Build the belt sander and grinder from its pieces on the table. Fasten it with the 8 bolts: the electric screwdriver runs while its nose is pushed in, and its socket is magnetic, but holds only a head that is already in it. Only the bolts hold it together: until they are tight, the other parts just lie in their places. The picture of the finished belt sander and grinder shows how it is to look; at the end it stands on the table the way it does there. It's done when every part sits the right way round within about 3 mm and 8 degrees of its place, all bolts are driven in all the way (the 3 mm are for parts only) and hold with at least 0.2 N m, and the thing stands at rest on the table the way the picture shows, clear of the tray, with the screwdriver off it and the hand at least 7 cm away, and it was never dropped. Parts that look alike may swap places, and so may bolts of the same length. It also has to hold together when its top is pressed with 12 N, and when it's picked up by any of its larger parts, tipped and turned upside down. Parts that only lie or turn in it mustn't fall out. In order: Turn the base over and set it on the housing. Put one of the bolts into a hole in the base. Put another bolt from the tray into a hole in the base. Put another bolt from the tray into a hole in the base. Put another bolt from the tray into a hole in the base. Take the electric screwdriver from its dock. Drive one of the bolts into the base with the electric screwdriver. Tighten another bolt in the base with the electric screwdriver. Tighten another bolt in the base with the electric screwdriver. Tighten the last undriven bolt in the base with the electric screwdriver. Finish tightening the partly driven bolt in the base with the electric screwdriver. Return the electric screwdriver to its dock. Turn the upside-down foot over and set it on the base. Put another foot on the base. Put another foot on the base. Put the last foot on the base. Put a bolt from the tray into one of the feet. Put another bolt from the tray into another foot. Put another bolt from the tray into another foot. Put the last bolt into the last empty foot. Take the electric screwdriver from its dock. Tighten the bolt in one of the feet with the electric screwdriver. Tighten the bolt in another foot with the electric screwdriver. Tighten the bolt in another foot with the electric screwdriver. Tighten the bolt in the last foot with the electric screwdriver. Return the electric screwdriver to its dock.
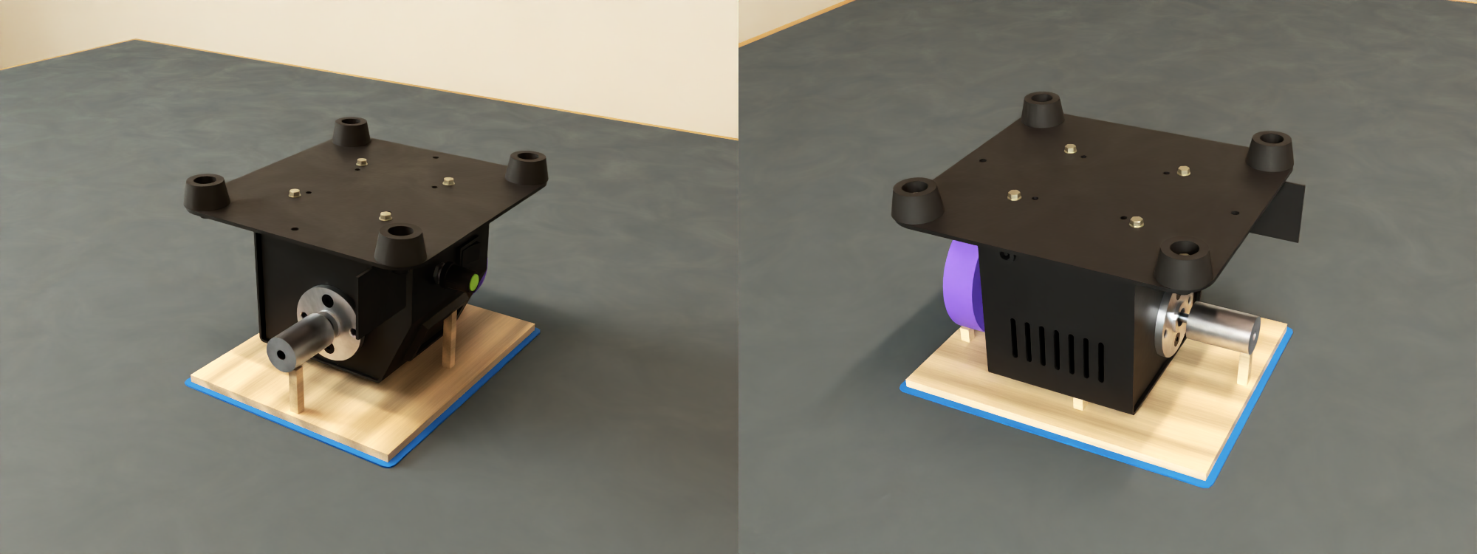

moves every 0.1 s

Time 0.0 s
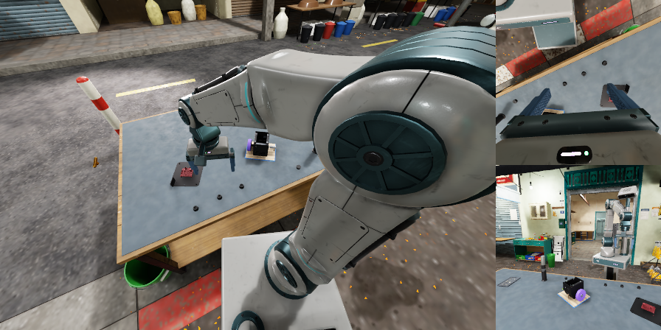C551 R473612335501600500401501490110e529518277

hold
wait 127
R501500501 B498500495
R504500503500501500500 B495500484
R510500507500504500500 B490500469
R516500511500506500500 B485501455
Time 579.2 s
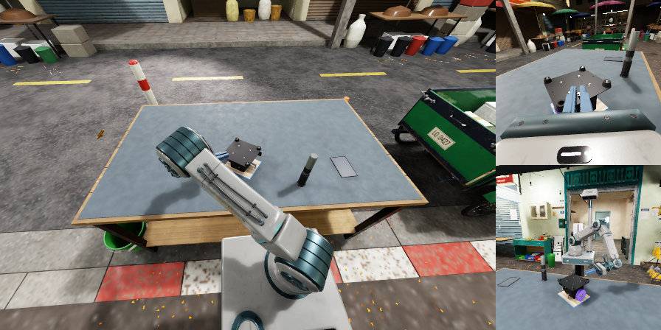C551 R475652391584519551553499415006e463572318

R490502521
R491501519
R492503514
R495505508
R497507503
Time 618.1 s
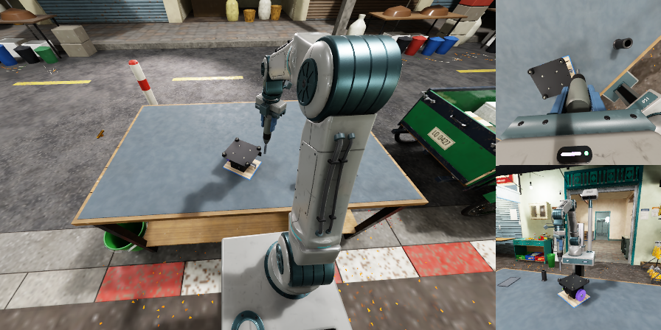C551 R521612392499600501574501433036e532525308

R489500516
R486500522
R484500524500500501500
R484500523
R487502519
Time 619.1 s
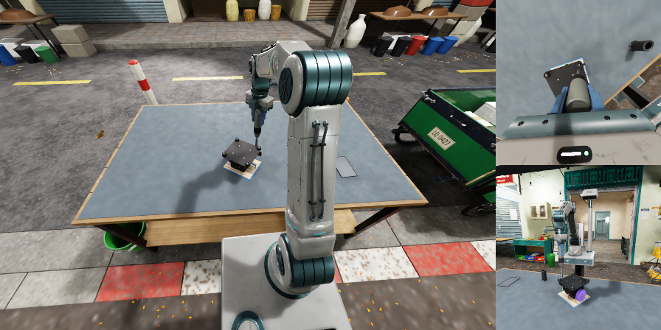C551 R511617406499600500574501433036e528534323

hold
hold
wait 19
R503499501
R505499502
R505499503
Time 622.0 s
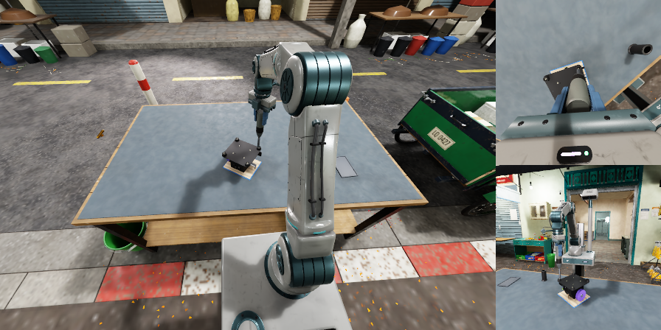C551 R514618408499600500574501433036e529535324

R503500501
hold
R500499500
R499500500
R500501500
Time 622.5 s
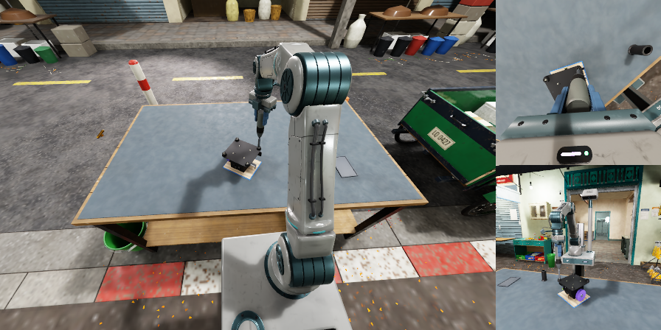C551 R515618408499600500574501433036e529535325

hold
R500500500
R500500500
R500500500
R501500500
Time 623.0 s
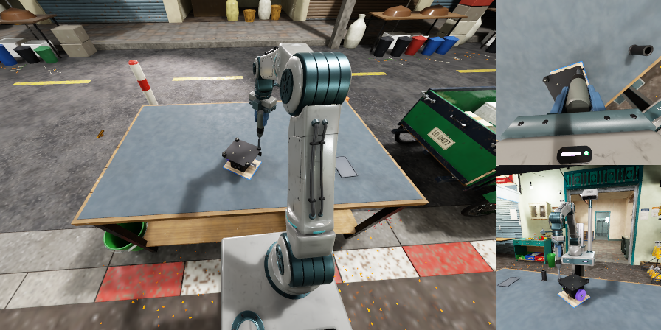C551 R515619408499600500574501433036e529535325

hold
R500499500
hold
hold
hold
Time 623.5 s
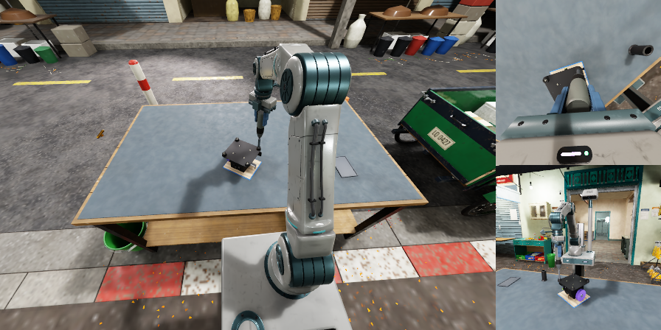C551 R515619409499600500574501433036e529535325

hold
hold
hold
hold
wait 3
R500499500
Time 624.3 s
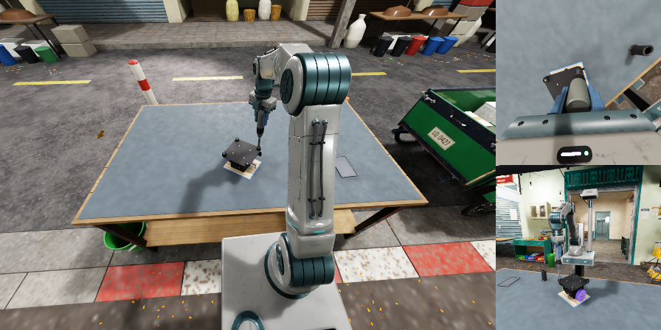C551 R515619409499600500574501433036e529535325

R500500500
R500501500
R499502500
R499502499
hold
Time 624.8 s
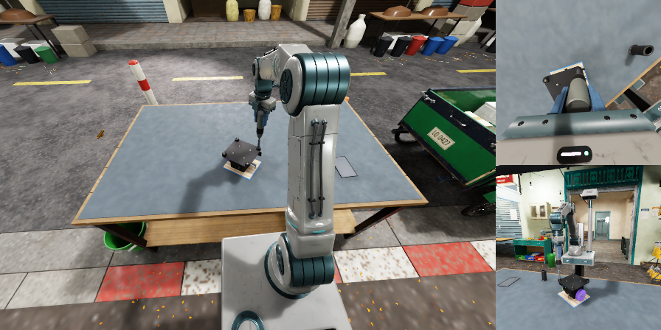C551 R515619409499600501574501433036e529535325

R500501498
hold
R501501499
R502500500
hold
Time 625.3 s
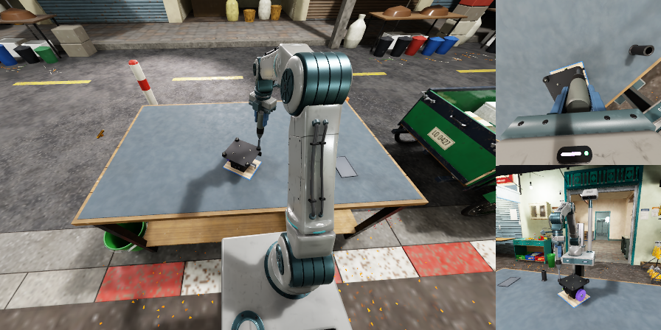C551 R515619408498600501574502433036e530535325

R501501500
hold
R499500500
hold
hold
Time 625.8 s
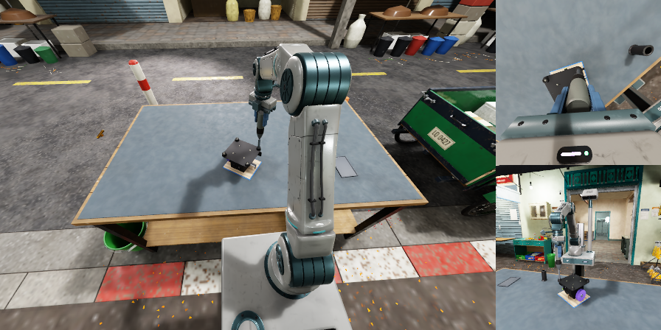C551 R515619408499600501574501433036e529535325

hold
hold
Re511501503
hold
hold
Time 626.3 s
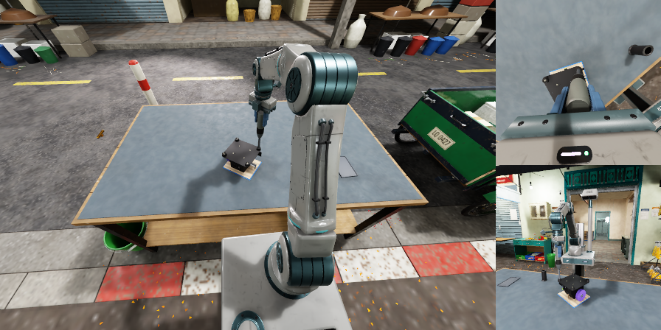C551 R515619408499600500574501433036e532535326

hold
R499501500
R500503500
R500504500
hold
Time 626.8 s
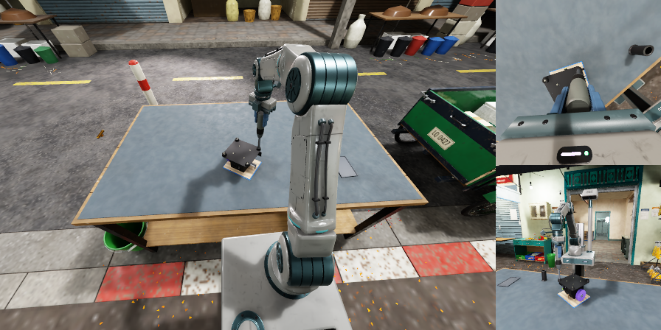C551 R515620408499600501574501433036e532535326

R500503500
R500504500
hold
R500504500
hold
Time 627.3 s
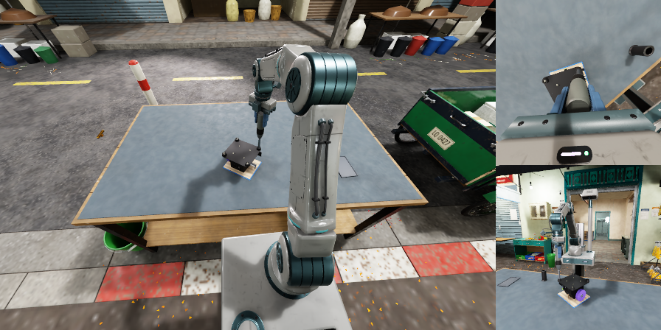C551 R515620409499600501574501433036e532535326

R500504500
hold
R500504500
hold
R499505500
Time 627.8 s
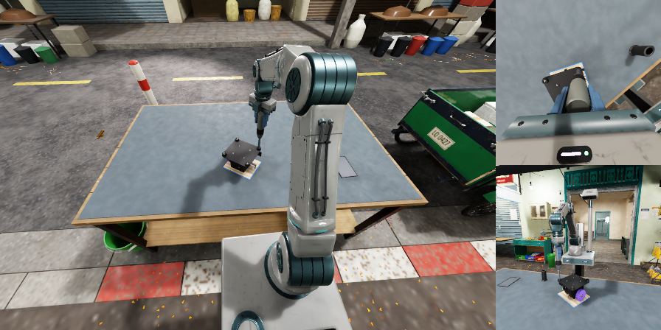C551 R515621409499600501574501433036e532536326

hold
hold
R500504500
hold
hold
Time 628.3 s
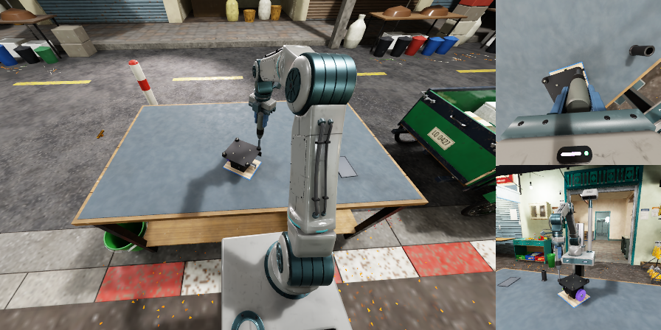C551 R515621409499600501574501433036e532536326

hold
R500505500
hold
hold
hold
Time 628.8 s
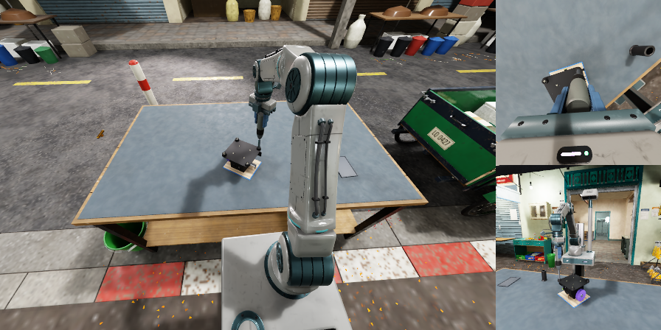C551 R515621409499600501574501433036e532536326

hold
hold
hold
hold
hold
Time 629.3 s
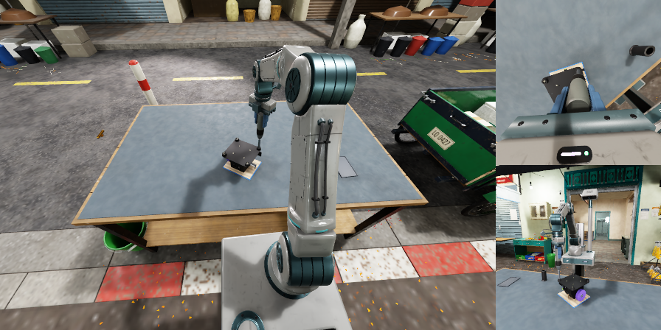C551 R515621409499600501574501433036e532536326

R499505500
hold
hold
R500504500
hold
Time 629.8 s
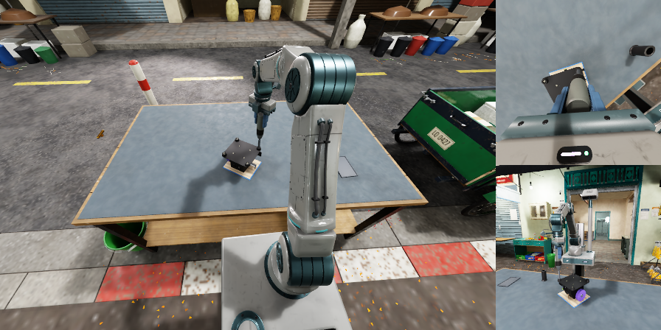C551 R515621409499600501574501433036e532536326

hold
hold
hold
Re517503504
hold
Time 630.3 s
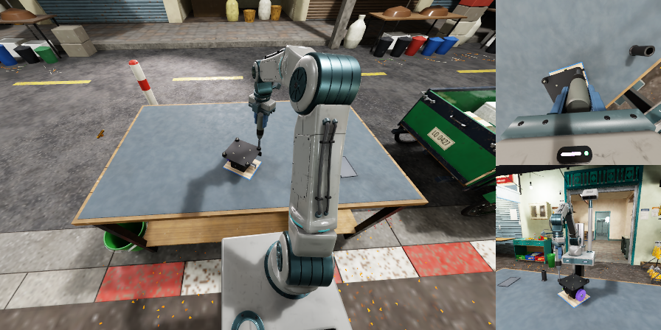C551 R515621409500600501574501433036e534536327

hold
hold
R499504499
hold
R500504500
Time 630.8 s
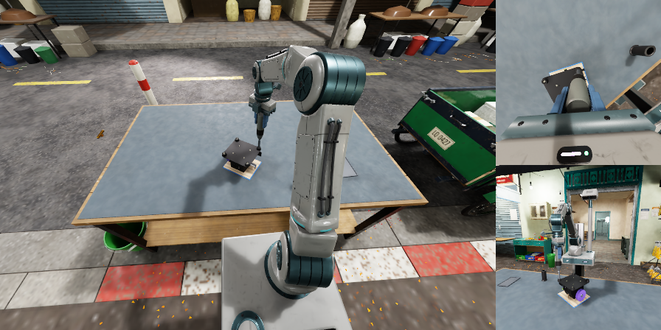C551 R515621409499600501574501433036e536536327

hold
hold
R500505500
hold
hold
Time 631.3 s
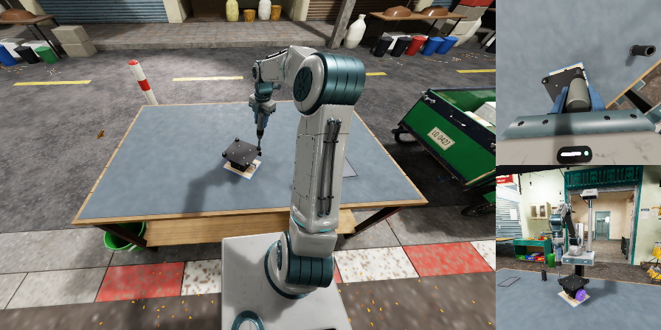C551 R515622409499600501574501433036e536536327

hold
hold
hold
hold
hold
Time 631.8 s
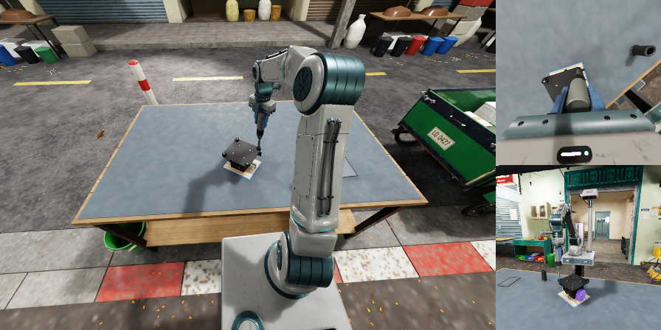C551 R515622409499600501574501433036e536536327

hold
hold
R499498500
R498489500
R492482502
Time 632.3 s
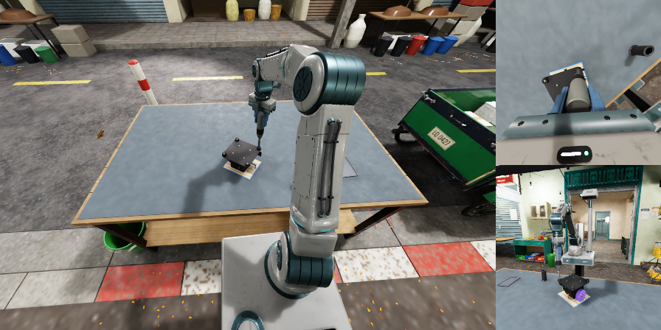C551 R515619408499600500574501432036e536536326

R484477505
R471483512500499501500
R462494518
R457500519
R458500516
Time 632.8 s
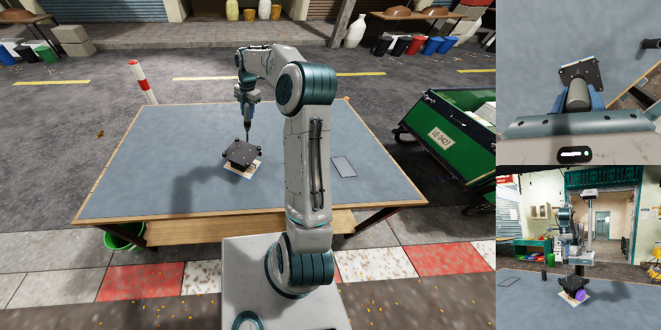C551 R497614416499600500574500433036e529542333

R464498513
R469499513
R474501512
R479501511
R487503507
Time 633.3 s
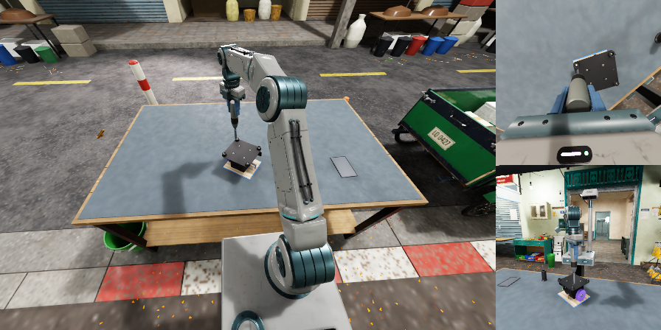C551 R483615422499600500574501433036e520551342

R495507503
R500506501
R501502500
hold
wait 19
R502498501
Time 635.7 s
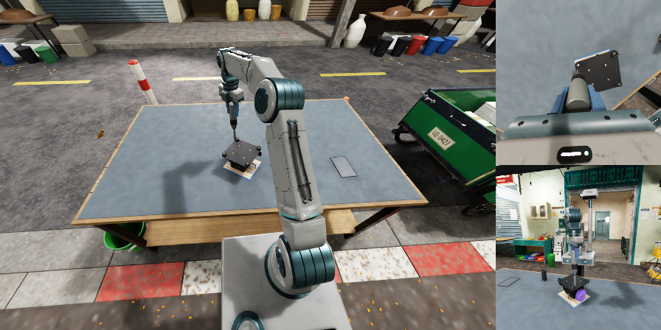C551 R482617423499600500574501433036e519553343

R503498502
R504498503
R504499503
R504499503
R504499503
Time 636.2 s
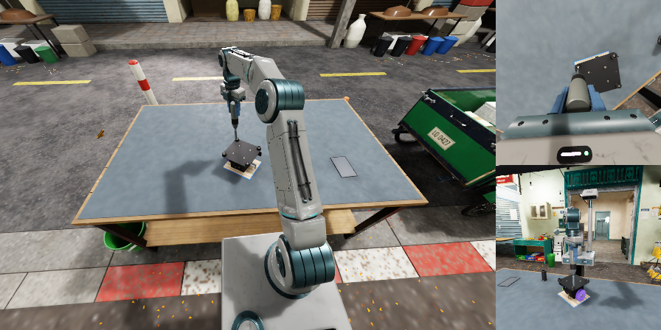C551 R484617424499600500574501433036e519554344

R503499503
R503499502
R502498501
R502498501
hold
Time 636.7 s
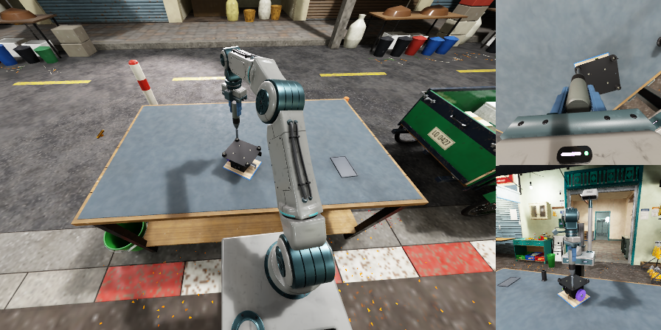C551 R485617425499600500574501433036e520555344

R500500500
hold
R500500499
R500500500
R500500500
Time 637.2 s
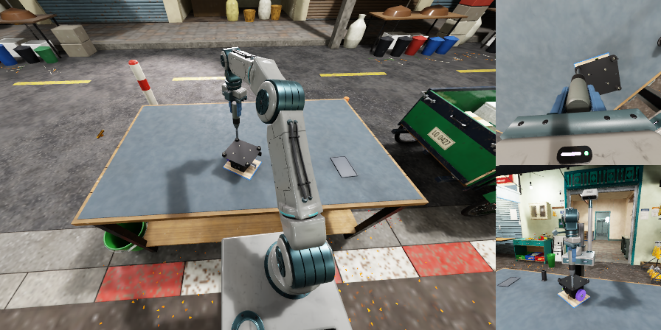C551 R485618426499600500574501433036e520555345

R500500500
R500501499
hold
R501500499
R501500500
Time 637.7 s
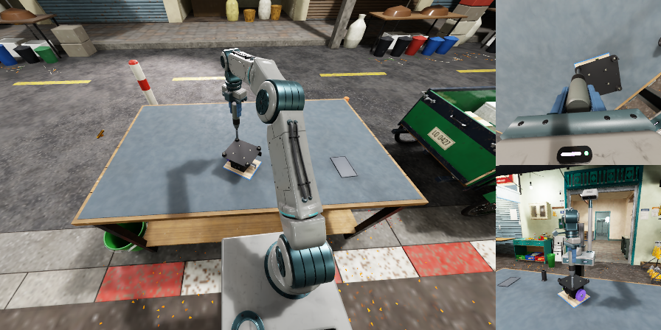C551 R485619426499600500574501433036e520555344

R500501500
hold
R500499500
hold
hold
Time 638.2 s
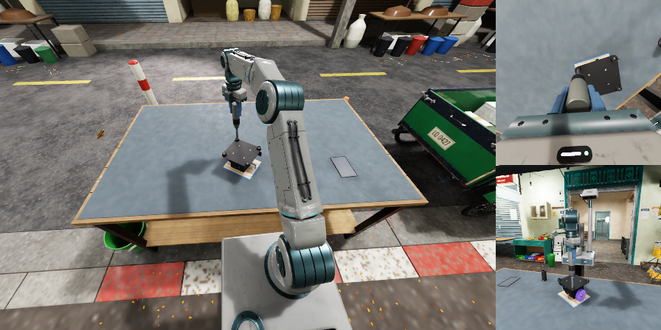C551 R485619426499600500574501433036e520555345

hold
hold
hold
hold
hold
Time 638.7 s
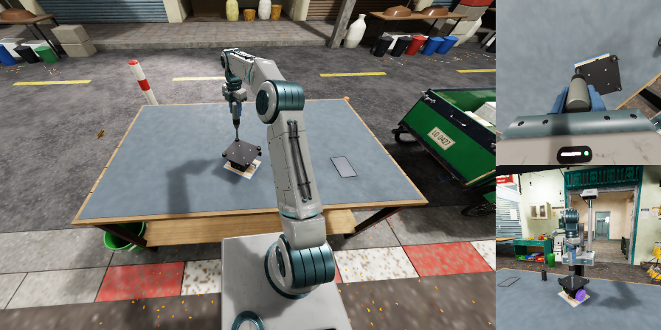C551 R485619426499600500574501433036e520555345

hold
hold
R500499499
R499499499
R498499499
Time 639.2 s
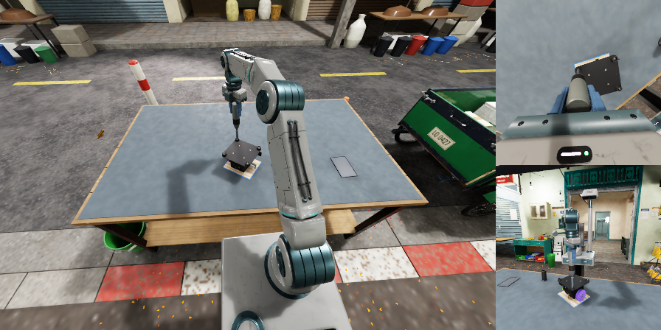C551 R485619426499600500574501433036e520555345

R498499499
R498499499
hold
hold
R501500500
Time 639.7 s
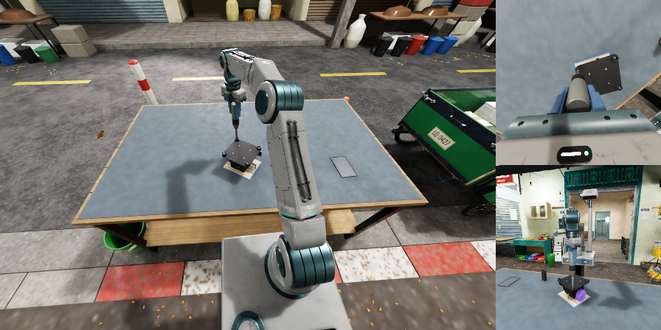C551 R484619425499600500574501433036e519555345

hold
hold
hold
hold
hold
hold
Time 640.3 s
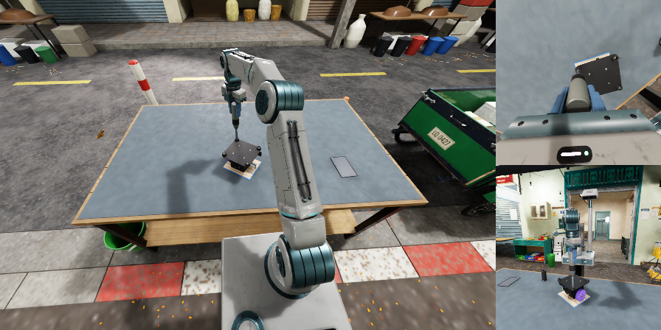C551 R485619425499600500574501433036e520555345

hold
hold
hold
hold
hold
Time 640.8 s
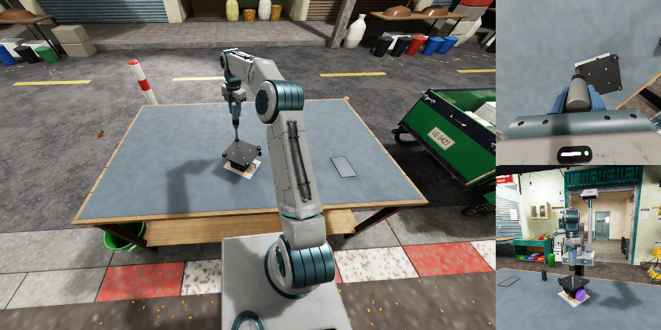C551 R485619425499600500574501433036e520555345

hold
R499500500
R499500499
hold
R501500499
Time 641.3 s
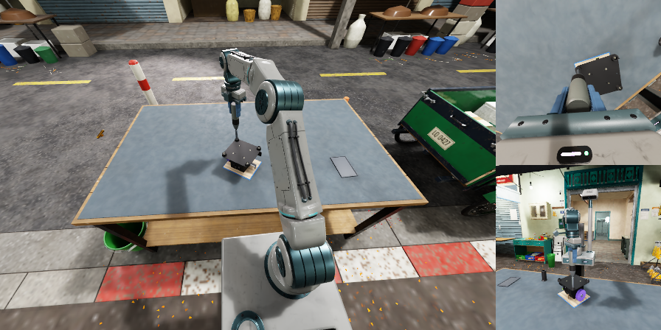C551 R484619425499600500574501433036e519555344

R502500499
R502500500
hold
R501500501
R500500501
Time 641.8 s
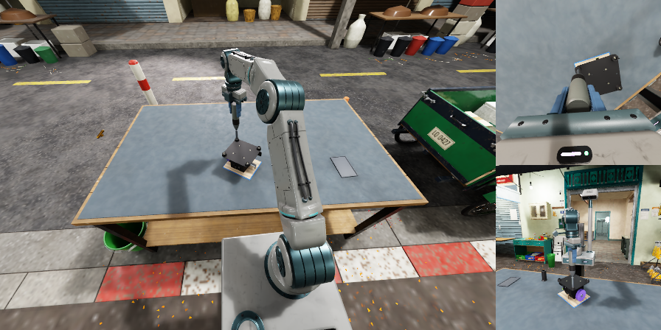C551 R485619425499600500574501433036e520555345

R499500501
hold
hold
R500500500
hold
